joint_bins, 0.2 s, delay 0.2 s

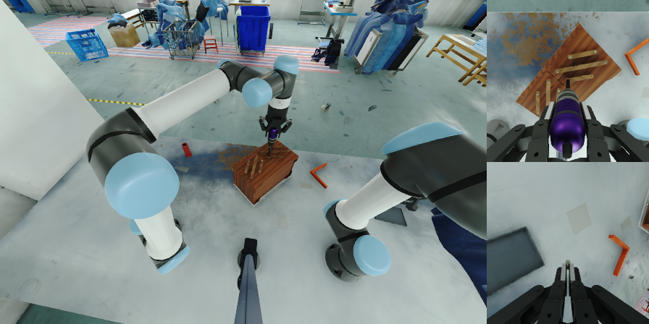R joints -69 -2 127 100 74 -49, 355 -627 115, 12 48 -87, 38 78 49, 2. L joints 37 14 72 86 90 37, 455 -40 363, 0 0 -100, 0 -100 0, 35. Camera -87 11 856, 60 9 -80, 15 -99 0

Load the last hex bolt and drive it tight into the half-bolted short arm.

132 122 130 108 120 144 6 128 128 128 128 128 128 77
